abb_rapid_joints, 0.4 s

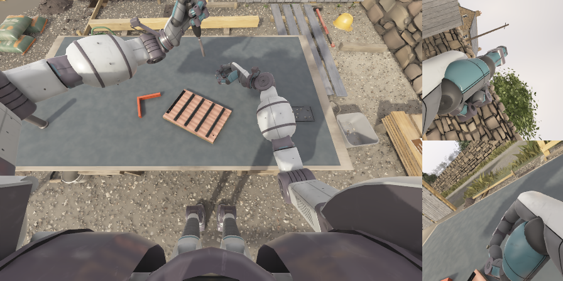R joints 29 14 -11 89 74 -51 21, 723 -23 129, -6 94 -33, 100 4 -7, 0, tips 24 50 133, 28 65 135, 9 55 82. L joints 78 46 -84 94 30 48 137, 655 8 452, -49 -79 36, -87 44 -22, 0, tips 87 -116 98, 31 -51 88, 7 -45 76. Torso joints 533. Base. Head 0 68. Camera 130 0 724, 38 0 -93, 0 -100 0
T_ROB_R: MoveAbsJ [29.4,13.6,-11.4,88.6,73.5,-51.4,21.4], vmax, fine, tool0;
T_ROB_R: g_MoveTo 0.0;
T_ROB_R: Set_thumb [24.3,49.5,132.7];
T_ROB_R: Set_index [27.8,65.4,135.0];
T_ROB_R: Set_middle [8.9,54.5,82.1];
T_ROB_L: MoveAbsJ [78.4,45.7,-84.1,93.9,30.0,48.4,137.0], vmax, fine, tool0;
T_ROB_L: g_MoveTo 0.0;
T_ROB_L: Set_thumb [87.4,-115.9,97.9];
T_ROB_L: Set_index [31.4,-50.8,87.7];
T_ROB_L: Set_middle [7.0,-45.0,76.4];
Set_torso [533.1];
Set_base [0.0,0.0,0.0];
Set_head [0.1,67.9];

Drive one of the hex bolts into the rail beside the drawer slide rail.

T_ROB_R: MoveAbsJ [29.3,13.6,-11.4,88.5,73.6,-51.4,21.3], vmax, fine, tool0;
T_ROB_R: Set_thumb [25.2,52.2,131.5];
T_ROB_R: Set_index [27.8,63.3,134.0];
T_ROB_R: Set_middle [8.8,54.5,82.3];
T_ROB_L: MoveAbsJ [69.2,42.8,-78.1,94.4,38.2,42.2,123.8], vmax, fine, tool0;
T_ROB_L: Set_thumb [83.4,-118.1,98.2];
T_ROB_L: Set_index [31.8,-51.5,84.7];
T_ROB_L: Set_middle [6.9,-46.5,73.0];
Set_base [0.0,0.2,0.0];
